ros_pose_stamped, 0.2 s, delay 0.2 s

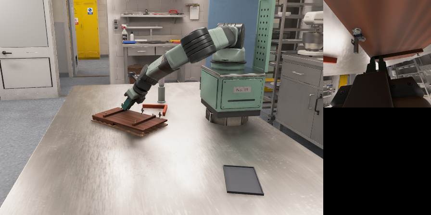R 465 -108 51, 45 -47 -76, 72 69 0, 12. Camera 513 1210 443, -16 -94 -29, -99 16 0
pose: {position: {x: 0.4649, y: -0.1078, z: 0.0510}, orientation: {x: 0.369, y: 0.861, z: -0.137, w: 0.322}}
gripper: {position: 0.0120}

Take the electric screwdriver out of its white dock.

pose: {position: {x: 0.4647, y: -0.1081, z: 0.0741}, orientation: {x: 0.369, y: 0.861, z: -0.137, w: 0.322}}
